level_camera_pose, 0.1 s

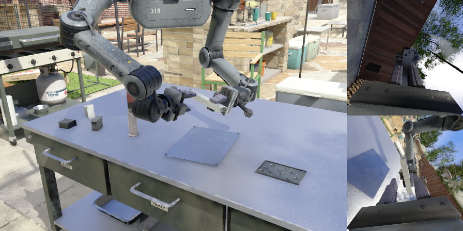R 38 339 1013, 56 19 80, 34 -94 -2, 43. L 124 366 1050, -58 -13 -81, 31 -95 -6, 19. Base. Camera 601, -1 36 93, 100 3 0
R510585503556519580534406498043 L531592512442487419531405494019 B500500500

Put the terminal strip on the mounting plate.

R510585504557517581533406497043 L530591513442484420532406496007
